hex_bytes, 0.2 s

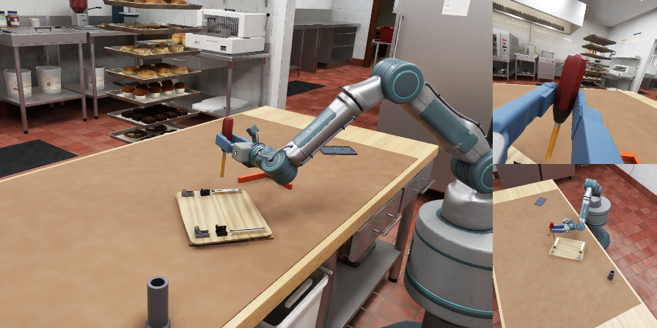R -22 423 1303, -56 -2 83, 83 11 55, 30. Base. Camera 609, 2 36 93, 100 -7 0

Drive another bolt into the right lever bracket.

80CA8E8A45F972A9E3FEF800800800
